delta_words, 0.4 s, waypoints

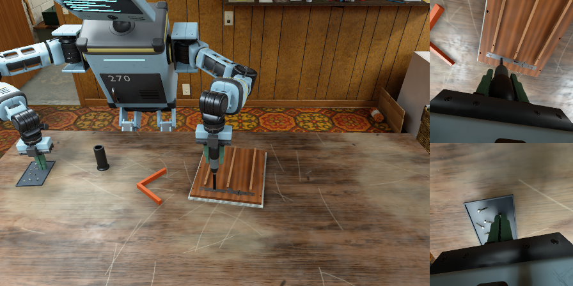R -680 812 1033, 1 100 0, 99 -1 11, 2. L -4 671 887, 0 100 -2, 99 -1 -10, 36. Base. Camera 1587, 0 56 83, 100 0 0

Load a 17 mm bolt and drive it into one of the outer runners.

R down 1 near 1 tipaway 0 close 2 L down 9 tipaway 1 tipleft 1 close 36 B500500500
